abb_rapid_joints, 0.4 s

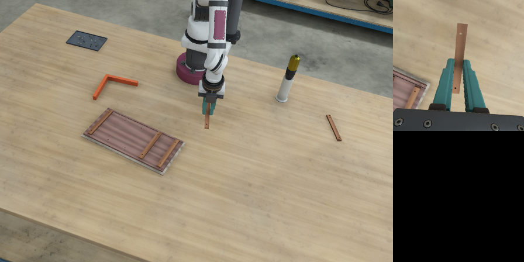R joints -23 27 119 -10 49 -7, 285 125 847, -14 -3 -99, -25 97 1, 14. Camera 1196 291 1781, -65 -14 -75, -31 95 9
MoveAbsJ [-22.6,27.1,118.9,-10.2,48.5,-6.7], vmax, fine, tool0;
g_MoveTo 13.9;

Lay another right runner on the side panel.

MoveAbsJ [-6.2,28.5,118.6,-12.1,42.7,-11.4], vmax, fine, tool0;
g_MoveTo 8.9;
